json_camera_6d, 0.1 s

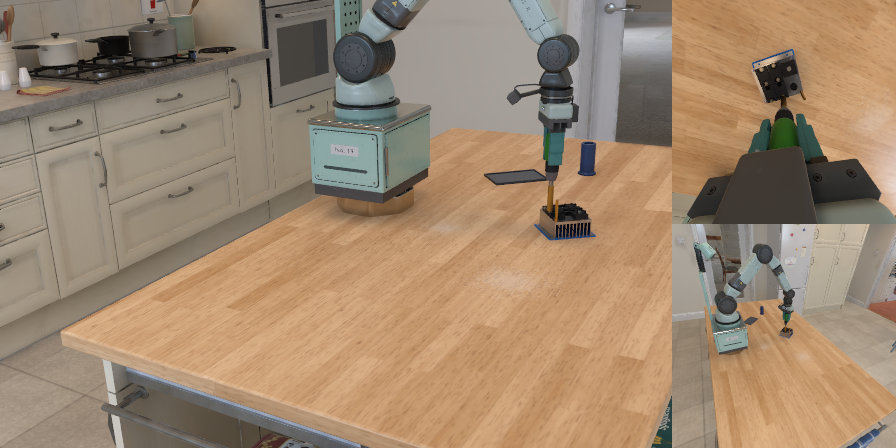R 471 -146 1723, 4 94 34, -1 34 -94, 35. Camera 642, -4 -94 -34
{"arm": {"position": [0.471, -0.146, 1.723], "rotation": [0.999, -0.035, -0.019, -0.006, 0.340, -0.941], "gripper": 0.035}}

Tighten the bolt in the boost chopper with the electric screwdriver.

{"arm": {"position": [0.472, -0.145, 1.724], "rotation": [0.999, -0.035, -0.018, -0.005, 0.339, -0.941], "gripper": 0.025}}
